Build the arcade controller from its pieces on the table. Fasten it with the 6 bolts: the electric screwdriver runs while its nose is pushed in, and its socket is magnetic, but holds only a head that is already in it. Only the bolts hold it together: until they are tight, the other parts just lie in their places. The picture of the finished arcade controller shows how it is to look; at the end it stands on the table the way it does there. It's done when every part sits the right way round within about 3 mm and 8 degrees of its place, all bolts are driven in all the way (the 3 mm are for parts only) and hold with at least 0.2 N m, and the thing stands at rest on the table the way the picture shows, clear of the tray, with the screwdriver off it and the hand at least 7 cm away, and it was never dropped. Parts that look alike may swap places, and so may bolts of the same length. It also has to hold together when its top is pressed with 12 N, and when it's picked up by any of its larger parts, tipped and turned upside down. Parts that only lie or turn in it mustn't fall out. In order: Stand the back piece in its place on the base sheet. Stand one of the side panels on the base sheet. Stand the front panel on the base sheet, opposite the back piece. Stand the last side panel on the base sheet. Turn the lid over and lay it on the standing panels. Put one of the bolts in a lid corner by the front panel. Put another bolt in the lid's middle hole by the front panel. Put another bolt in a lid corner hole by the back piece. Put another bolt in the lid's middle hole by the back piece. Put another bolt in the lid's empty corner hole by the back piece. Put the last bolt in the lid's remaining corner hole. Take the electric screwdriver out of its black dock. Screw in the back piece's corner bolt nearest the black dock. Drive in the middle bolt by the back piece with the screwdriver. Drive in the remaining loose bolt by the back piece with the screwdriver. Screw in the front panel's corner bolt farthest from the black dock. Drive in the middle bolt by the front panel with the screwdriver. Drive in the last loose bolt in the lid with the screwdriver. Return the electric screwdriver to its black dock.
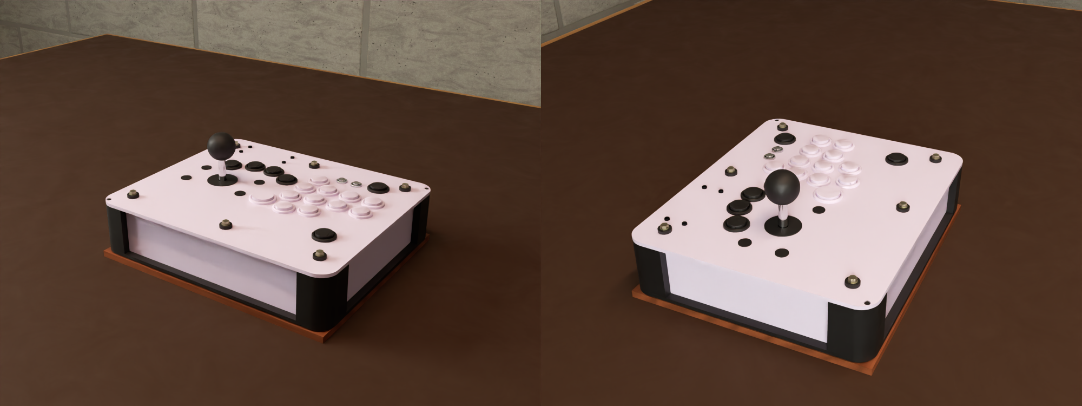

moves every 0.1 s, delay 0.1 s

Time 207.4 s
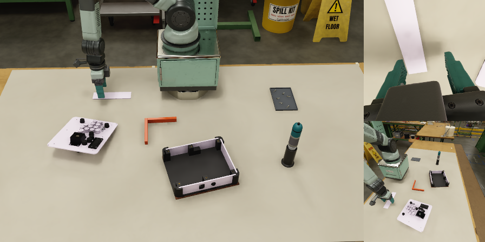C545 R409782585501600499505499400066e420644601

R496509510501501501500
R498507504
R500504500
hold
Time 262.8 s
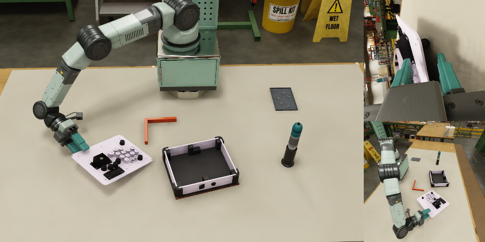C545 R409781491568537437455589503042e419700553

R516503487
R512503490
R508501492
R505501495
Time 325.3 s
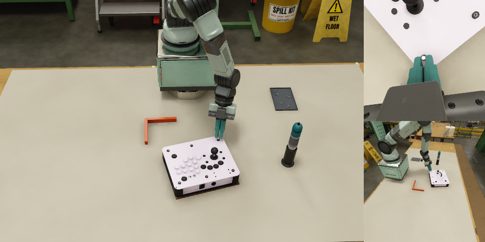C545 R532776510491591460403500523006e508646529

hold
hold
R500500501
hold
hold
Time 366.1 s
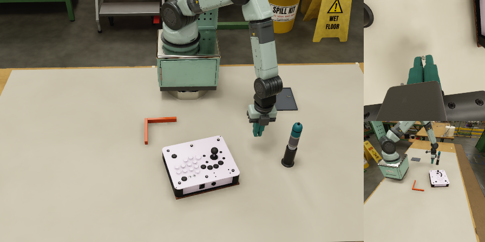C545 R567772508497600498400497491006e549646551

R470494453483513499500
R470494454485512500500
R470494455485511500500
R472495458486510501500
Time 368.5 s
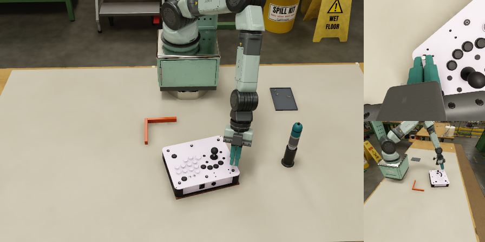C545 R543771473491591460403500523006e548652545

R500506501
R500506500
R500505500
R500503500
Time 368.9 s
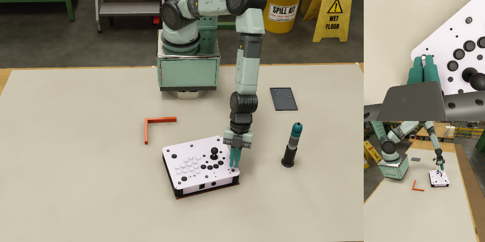C545 R543774473491591460403500523006e548654544

R500503500
R500503500
R500503500
R500503500
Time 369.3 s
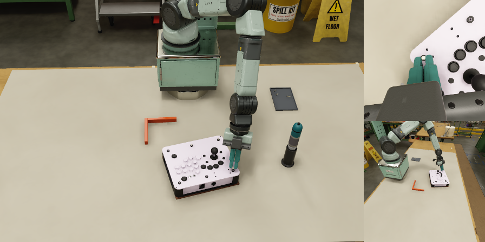C545 R543775473491591460403500523006e548654543

R500500500
hold
hold
hold
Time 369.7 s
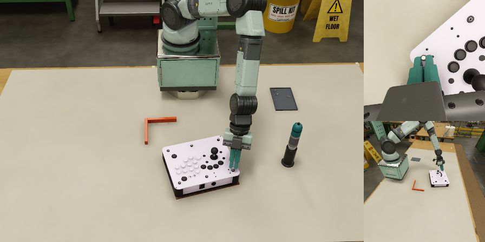C545 R543775473491591460403500523006e548655543

hold
hold
hold
hold
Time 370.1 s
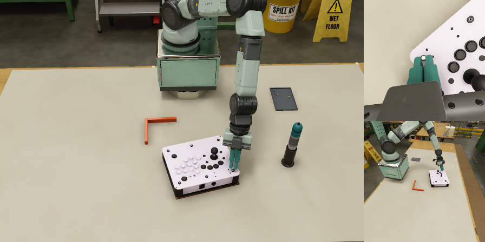C545 R543775473491591460403500523006e548655543

hold
R501501501
hold
R500501501
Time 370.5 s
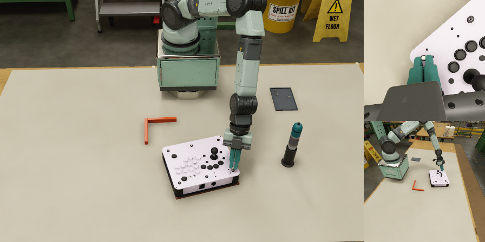C545 R543775473491591460403500523006e548655543

R498501500
R498501499
hold
R499501499
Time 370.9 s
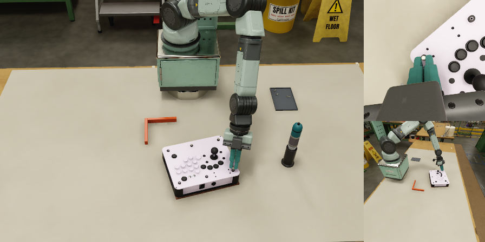C545 R543776473491591460403501523006e548655543

hold
R500501499
hold
R501501499
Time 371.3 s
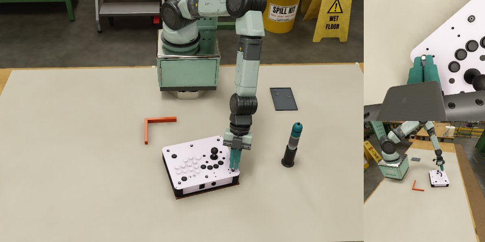C545 R543776473491591460403500523006e548655543

R500500500
R500500501
hold
hold
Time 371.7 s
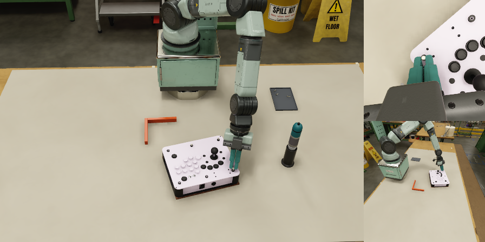C545 R543776473491591460403500523006e548655543

hold
hold
hold
hold
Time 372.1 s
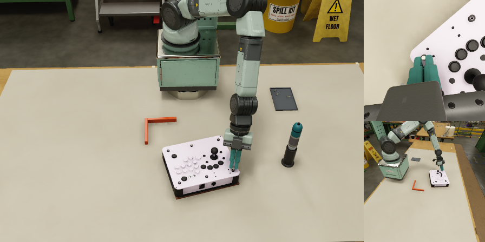C545 R543776473491591460403500523006e549655543

hold
hold
R500501500
hold
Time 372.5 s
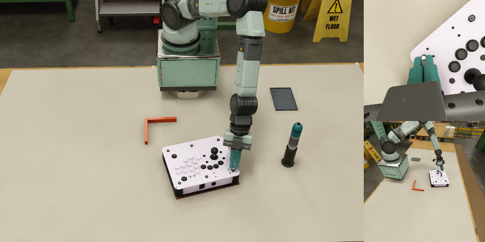C545 R543776473491591460403500523006e549655543

R500501500
hold
hold
hold
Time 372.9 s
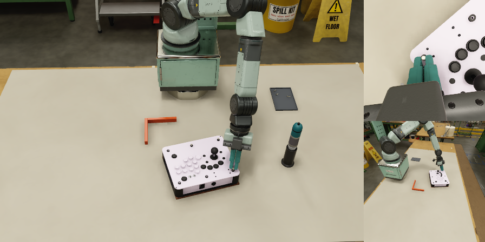C545 R543776473491591460403500523006e549655543

hold
R500500500500500500515
R500500500500500500508
hold
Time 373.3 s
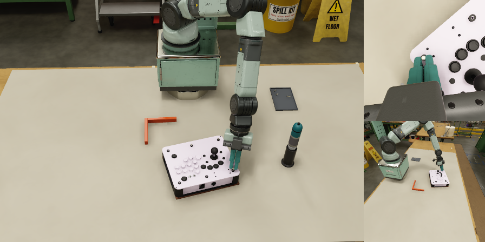C545 R543776473491591460403500523006e549655543

hold
hold
hold
hold
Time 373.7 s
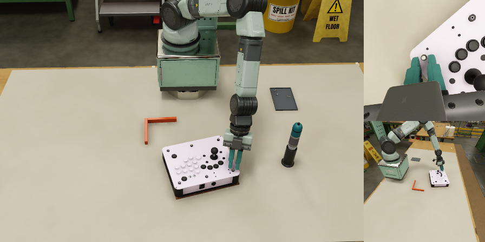C545 R543776473491591460403500523014e549655543

hold
hold
hold
hold
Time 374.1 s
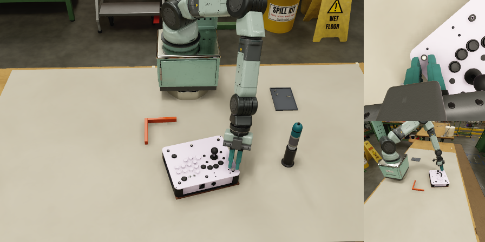C545 R543776473491591460403500523014e549655543

hold
hold
hold
hold
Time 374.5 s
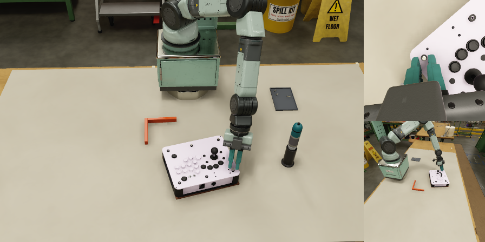C545 R543776473491591460403500523014e549655543

hold
hold
hold
hold
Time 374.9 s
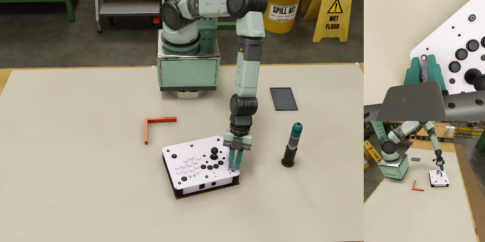C545 R543776473491591460403500523014e549655543

hold
hold
hold
hold
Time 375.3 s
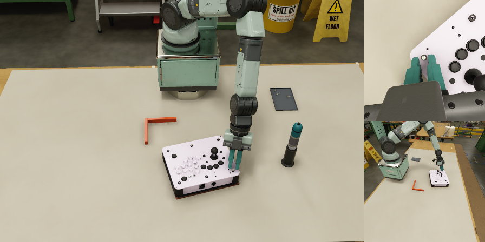C545 R543776473491591460403500523014e549655543

hold
hold
hold
hold
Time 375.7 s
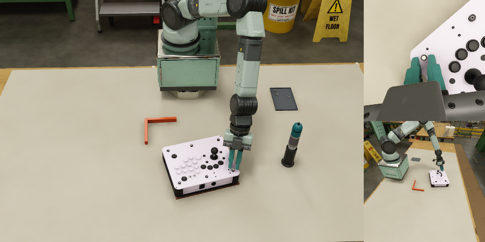C545 R543776473491591460403500523014e549655543

hold
hold
hold
hold
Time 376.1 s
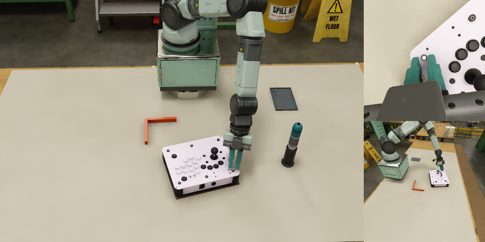C545 R543776473491591460403500523014e549655543

hold
hold
hold
hold
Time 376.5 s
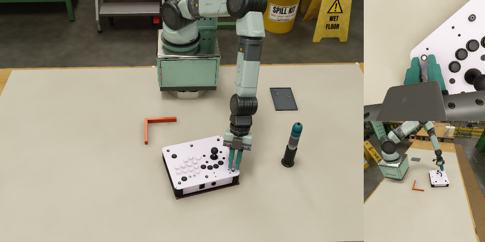C545 R543776473491591460403500523014e549655543

hold
hold
hold
hold
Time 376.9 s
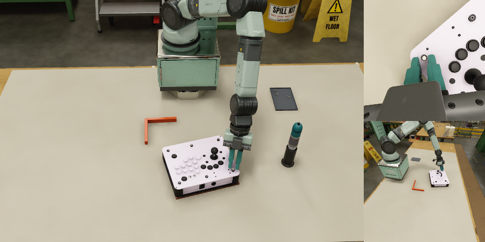C545 R543776473491591460403500523014e549655543

hold
hold
hold
hold
